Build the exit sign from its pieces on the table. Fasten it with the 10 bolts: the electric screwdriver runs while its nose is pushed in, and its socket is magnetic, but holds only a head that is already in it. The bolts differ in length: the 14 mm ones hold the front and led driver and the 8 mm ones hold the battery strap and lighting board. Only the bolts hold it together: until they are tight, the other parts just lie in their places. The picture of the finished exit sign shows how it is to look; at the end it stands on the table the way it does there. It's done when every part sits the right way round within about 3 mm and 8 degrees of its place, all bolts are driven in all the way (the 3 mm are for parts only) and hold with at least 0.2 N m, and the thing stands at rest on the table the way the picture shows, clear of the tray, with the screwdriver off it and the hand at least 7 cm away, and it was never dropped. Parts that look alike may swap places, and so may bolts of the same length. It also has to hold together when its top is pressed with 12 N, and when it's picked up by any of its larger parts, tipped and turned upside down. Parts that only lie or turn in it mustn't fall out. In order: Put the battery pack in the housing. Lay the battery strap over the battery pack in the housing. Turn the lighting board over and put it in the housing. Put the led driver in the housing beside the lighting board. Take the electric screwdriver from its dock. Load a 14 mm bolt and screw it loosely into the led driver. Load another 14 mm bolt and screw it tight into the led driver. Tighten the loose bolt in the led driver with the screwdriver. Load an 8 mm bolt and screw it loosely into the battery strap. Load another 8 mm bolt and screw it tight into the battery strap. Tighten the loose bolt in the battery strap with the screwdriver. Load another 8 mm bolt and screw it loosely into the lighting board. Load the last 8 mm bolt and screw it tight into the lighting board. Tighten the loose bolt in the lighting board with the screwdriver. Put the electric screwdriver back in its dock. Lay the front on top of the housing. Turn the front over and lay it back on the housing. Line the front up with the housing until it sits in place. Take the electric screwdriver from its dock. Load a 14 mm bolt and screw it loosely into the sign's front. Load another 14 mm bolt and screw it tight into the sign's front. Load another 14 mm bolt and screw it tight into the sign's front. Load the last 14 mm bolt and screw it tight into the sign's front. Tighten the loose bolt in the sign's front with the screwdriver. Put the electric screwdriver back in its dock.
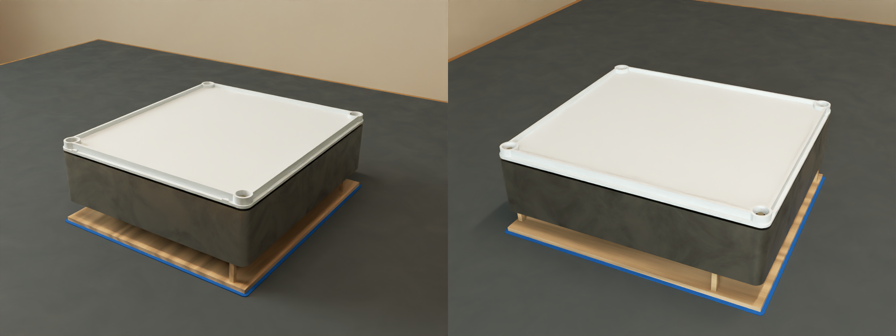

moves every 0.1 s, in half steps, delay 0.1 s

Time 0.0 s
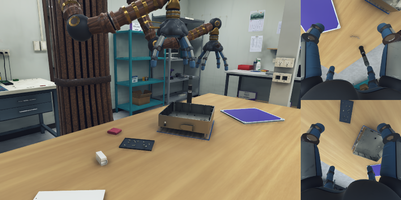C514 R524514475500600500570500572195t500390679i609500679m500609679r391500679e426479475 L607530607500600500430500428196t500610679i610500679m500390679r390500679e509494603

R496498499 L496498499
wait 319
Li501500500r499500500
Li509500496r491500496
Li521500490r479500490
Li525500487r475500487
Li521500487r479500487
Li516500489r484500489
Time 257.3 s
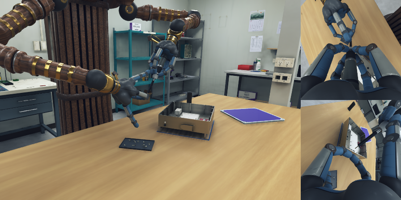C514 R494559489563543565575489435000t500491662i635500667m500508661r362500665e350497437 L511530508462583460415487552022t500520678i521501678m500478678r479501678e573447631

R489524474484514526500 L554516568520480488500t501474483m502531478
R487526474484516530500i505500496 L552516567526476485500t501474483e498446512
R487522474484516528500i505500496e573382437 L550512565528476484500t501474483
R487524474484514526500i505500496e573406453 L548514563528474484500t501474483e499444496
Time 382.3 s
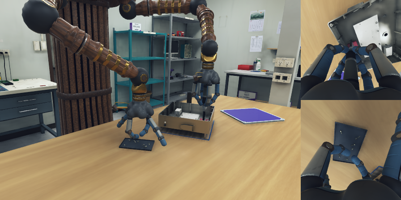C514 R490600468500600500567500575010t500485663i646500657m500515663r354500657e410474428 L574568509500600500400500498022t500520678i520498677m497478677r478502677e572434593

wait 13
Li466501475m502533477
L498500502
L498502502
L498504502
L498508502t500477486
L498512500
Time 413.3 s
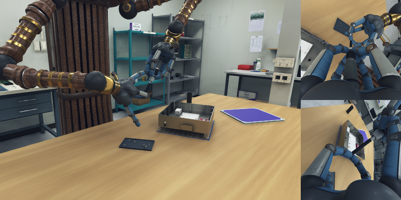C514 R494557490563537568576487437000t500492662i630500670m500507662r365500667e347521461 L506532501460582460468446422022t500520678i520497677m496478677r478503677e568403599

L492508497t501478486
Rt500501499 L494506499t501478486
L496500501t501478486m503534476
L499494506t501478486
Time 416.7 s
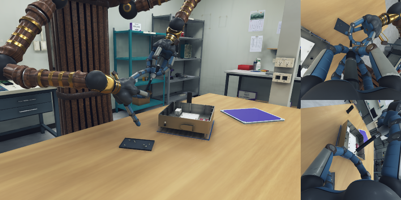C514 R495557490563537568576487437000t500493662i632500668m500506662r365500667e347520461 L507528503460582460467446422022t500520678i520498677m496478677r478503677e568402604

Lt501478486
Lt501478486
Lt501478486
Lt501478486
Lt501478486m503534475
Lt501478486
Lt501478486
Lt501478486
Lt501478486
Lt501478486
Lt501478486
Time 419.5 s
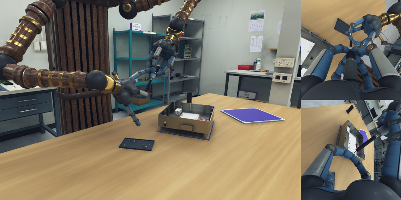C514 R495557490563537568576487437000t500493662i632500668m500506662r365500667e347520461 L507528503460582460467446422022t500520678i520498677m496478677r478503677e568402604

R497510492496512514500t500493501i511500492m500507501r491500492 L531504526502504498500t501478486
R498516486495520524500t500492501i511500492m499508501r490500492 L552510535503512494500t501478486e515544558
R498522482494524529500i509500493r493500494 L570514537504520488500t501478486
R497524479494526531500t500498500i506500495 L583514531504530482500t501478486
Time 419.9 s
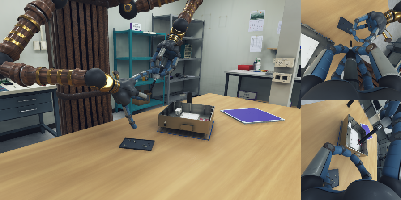C514 R494560488565546561571493430005t500487663i640500662m500512662r358500661e345517458 L514529508460584462463448423022t500520678i520498677m496478677r478503677e570407613

R495524477492528533500 L589514526505538478500t501478486
R497526477492528533500r497500497 L590516522505542476500t501478486
R497526479492530533500 L588516520507542475500t501478486e502506482
R497524477492530533500 L588516520508542473500t501478486
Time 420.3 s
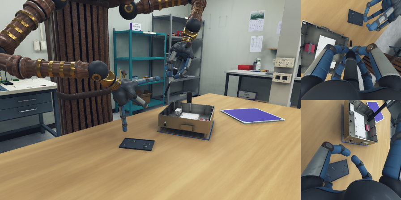C514 R494567482562565545555505417010t500485663i646500658m500515663r357500660e346510449 L534533515465590475437457436022t500520678i520498677m496478677r478503677e572414620

R497526475494528531500 L588514522508544473500t501478486
R497526477494528531500 L590512522508544473500t501478486e499496474
R497526477492530533500 L592512522506542472500t501478486
R497528479492530533500 L594514522506542472500t501477486m504534476e497496473
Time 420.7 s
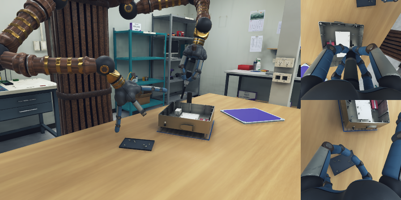C514 R493573476552581529534511407010t500485663i646500657m500515663r356500660e353509447 L554538520477597490412474459022t500520678i520498677m496478677r478503677e572414616

R499528480492528533500 L590520522507542475500t501477486
R499526478491528535500 L582526519507538477500t501477486e502508472
R501526474491528535500 L568536517505530478500t501477486
R501528476492528533500 L545544512502520484500t501477486
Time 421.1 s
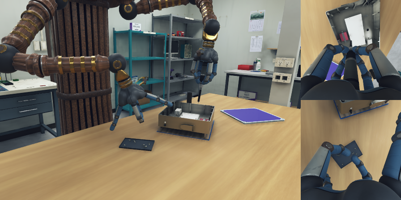C514 R493580470534593514509512401010t500485663i646500657m500515663r356500660e366510444 L575543525492600499401492488022t500520678i520498677m496478677r478503677e572415613

R499532478492528533500 L524550505501512490500t501477486e503534476
R499536478492528531500e581496495 L510554501t501477486
R501542480492524527500 L500556498t501477486
R502550486493518521500 L496552497t501477486m503534476e507564495
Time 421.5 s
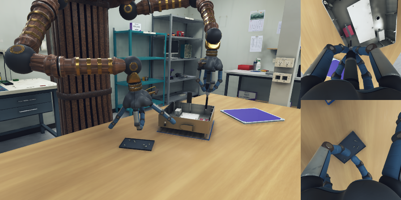C514 R493588464511599504485505401010t500485663i646500657m500515663r356500660e382510443 L582555527499600501400499498022t500520678i520498677m496478677r478503677e573421609

R499550496496512514500e545512514 L494544499t501477486
R496536499 L496526501t501477486e504542501
R494520499498500502500e509502507 L496510499t501477486
R494510501 Lt501477486
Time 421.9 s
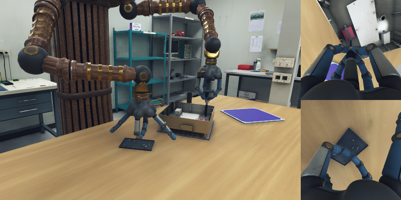C514 R493598462500600500475500403010t500485663i646500657m500515663r356500660e390511446 L582565526499600501400499498022t500520678i520498677m496478677r478503677e574431609

Lt501477486
Lt501477486
Lt501477486
Lt501477486
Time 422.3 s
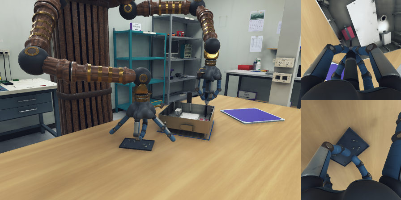C514 R492599462500600500476499403010t500485663i646500657m500515663r356500660e390512446 L582566526500600501400500498022t500520678i520498677m496478677r478503677e574433610

Lt501477486
Lt501477486
Lt501477486
Lt501477486
Lt501477486
Lt501477486
Lt501477486
Lt501477486
Lt501477486
Lt501477486
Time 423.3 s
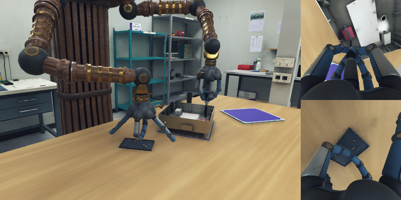C514 R492599462500600500476499403010t500485663i646500657m500515663r356500660e390512446 L582566526499600501400500498022t500520678i520498677m496478677r478503677e574433610

Lt501477486
Lt501477486
Lt501477486
Lt501477486
Lt501477486
Lt501477486
Lt501477485
Lt501477485
Lt501477485
Lt501477486
Lt501477486
L496498501t501477485
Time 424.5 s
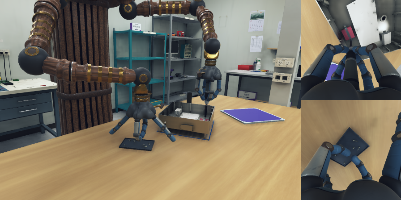C514 R492599462500600500476499403010t500485663i646500657m500515663r356500660e390512446 L582566526499600501400499498022t500520678i520498677m496478677r478503677e574433610

L496502501500500498500t501477485
L496502501t501477485e499502490
L494502501t501477486
L494500501t501477486
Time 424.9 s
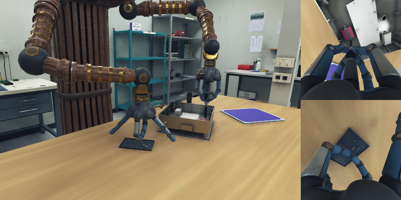C514 R492599462500600500476499403010t500485663i646500657m500515663r356500660e390512446 L581567526500600501400500498022t500520678i520498677m496478677r478503677e574433609

Lt501477486
L498498500t501477485
Lt501477485
Lt501477485
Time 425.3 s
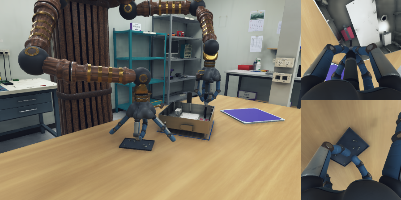C514 R492599462500600500476499403010t500485663i646500657m500515663r356500660e390512446 L581567526500600501400500498022t500520678i520498677m496478677r478503677e574433609

Lt501477486
Lt501477486
Lt501477486
Lt501477485
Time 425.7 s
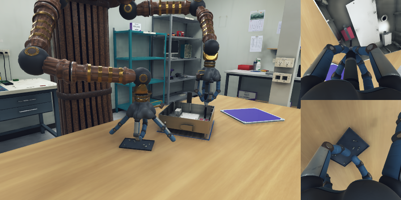C514 R492599462500600500476499403010t500485663i646500657m500515663r356500660e390512446 L581567526500600501400500498022t500520678i520498677m496478677r478503677e574433609

Lt501477485
Lt501477486
Lt501477486
Lt501477486
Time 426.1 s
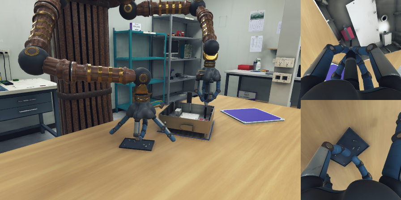C514 R492599462500600500476499403010t500485663i646500657m500515663r356500660e390512446 L581567526500600501400500498022t500520678i520498677m496478677r478503677e574433609

Lt501477485
Lt501477485
Lt501477486i466502476
Lt501477486
Lt501477486
L496500501t501477485
L496502501t501477485
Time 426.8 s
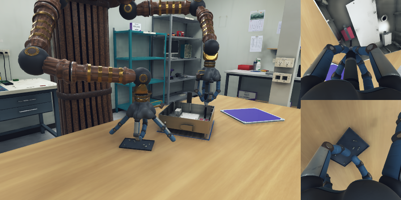C514 R492599462500600500476499403010t500485663i646500657m500515663r356500660e390512446 L581567526500600501400500498022t500520678i520498677m496478677r478503677e574433609

Lt501477485
L498498502498500498500t501477486
Lt501477486
L498498500500500500500t501477486
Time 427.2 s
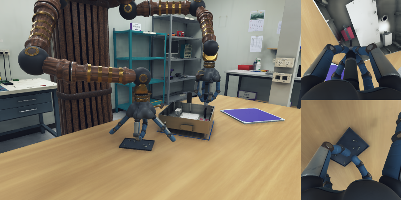C514 R492599462500600500476499403010t500485663i646500657m500515663r356500660e390512446 L581568526501600500400501498022t500520678i520498677m496478677r478503677e574433609

L498498500t501477485
Lt501477485
Lt501477486
Lt501477486
Lt501477486
Lt501477486
Lt501477486
Lt501477486
Lt501477486
Lt501477486
Lt501477486
Lt501477486
Lt501477486
L496500499t501477486r533497478
L498502500t501477486
L498506500t501477486
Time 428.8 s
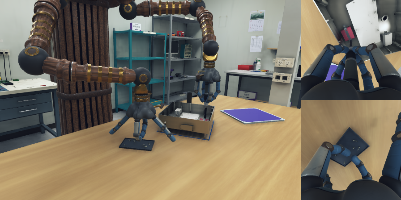C514 R492599462500600500476499403010t500485663i646500657m500515663r356500660e390512446 L581568526501600501400501498022t500520678i520498677m496478677r478503677e574434609

L498510500t501477486
L498512502t501477486m504534477
L497514504t501477486
L497514504t501477486
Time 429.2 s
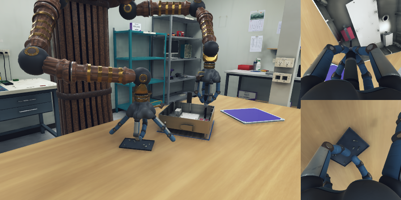C514 R492599462500600500476499403010t500485663i646500657m500515663r356500660e390512446 L581569526501600501400501498022t500520678i520498677m496478677r478503677e574435609

L497516504t500476485i468502478m504533478r534497477e499530504
Re504498501 L499518504e501538510
L499518506
L499520504e500528502
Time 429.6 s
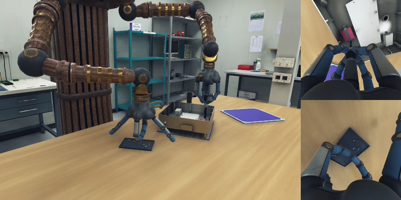C514 R492599462500600500476500403010t500485663i646500657m500515663r356500660e390513446 L581569526501600501400501498022t500520678i520498677m496478677r478503677e574438611

L497520504
hold
L497522504
L498522502
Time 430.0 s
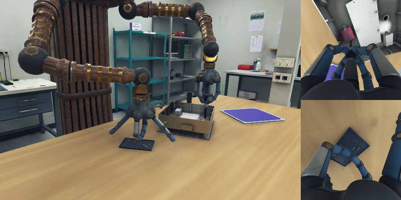C514 R492599462500600500476499403010t500485663i646500657m500515663r356500660e391512446 L581570526501600501400501498022t500520678i520498677m496478677r478503677e574439611

hold
hold
L499522504
hold
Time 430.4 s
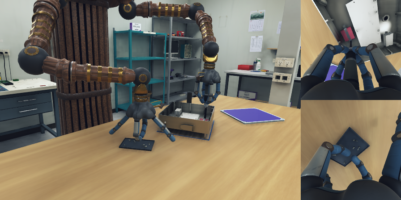C514 R492599462500600500476499403010t500485663i646500657m500515663r356500660e391512446 L581570526501600501400501498022t500520678i520498677m496478677r478503677e574439611

hold
hold
hold
hold
